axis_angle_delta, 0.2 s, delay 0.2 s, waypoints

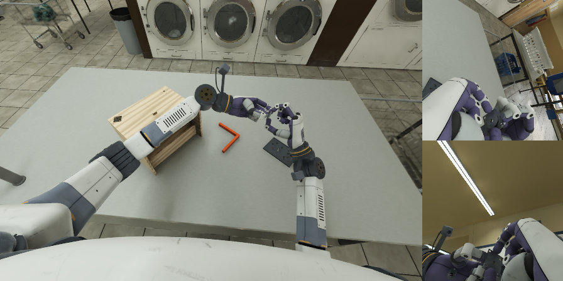R 528 -143 318, 57 82 2, 31 -24 92, 13, tips 16 28 106, 17 66 108, 6 44 67, -10 41 59, -22 41 54. L 521 -154 316, -58 -82 -2, -76 52 39, 13, tips 17 -27 106, 17 -67 107, 6 -44 65, -10 -42 57, -22 -41 53. Base. Camera 123 6 713, 58 5 -81, 8 -100 0

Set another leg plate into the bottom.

right position: 0.0 0.1 0.0; rotation: -0.90 0.28 0.33 0.6; gripper: 1.3; thumb: 0.0 -0.1 0.0; index: 0.0 0.1 0.0; middle: 0.0 0.0 -0.1; ring: 0.0 0.0 0.0; little: 0.1 -0.1 0.0
left position: -0.1 -0.1 0.0; gripper: 0.0; thumb: 0.1 -0.2 -0.1; index: 0.1 0.3 -0.1; middle: 0.0 0.0 -0.1; ring: 0.0 0.0 0.0; little: 0.0 0.0 0.0
base: 0.0 0.1 0.0
